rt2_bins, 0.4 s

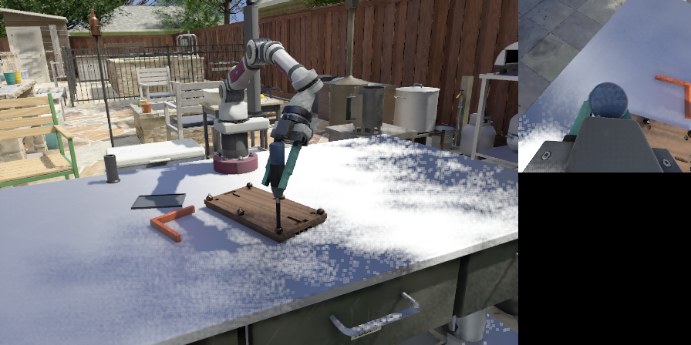R 610 -125 154, 28 -50 -82, -87 -49 0, 34. Camera 1343 -471 444, -88 37 -31, 40 92 -3

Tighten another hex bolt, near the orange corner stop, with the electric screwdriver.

0 128 128 130 128 128 128 255
